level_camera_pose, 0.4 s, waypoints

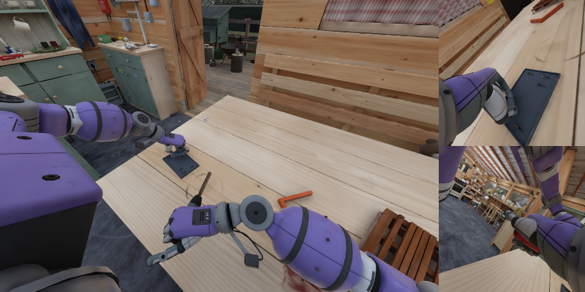R -118 416 99, -58 81 -8, -81 -59 -2, 0, tips 66 95 79, 21 36 73, 5 36 73, -11 34 67. L -178 498 451, 7 100 1, -97 7 -23, 0, tips 17 -41 105, 19 -53 107, 7 -45 63, -10 -44 56. Base. Head 36 44. Camera 506, 0 69 72, 100 0 0
R471604275442581492419441498000t500500500i500500500m500500500r500500500 L456624363507600501403507477000t500500500i500500500m500500500r500500500 B500500500 E500500

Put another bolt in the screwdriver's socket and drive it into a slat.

R471604275442581493419442498000t497501500i500500494m500502493r500503494 L457616362506600501403506478000t501496498i501505497 E499500
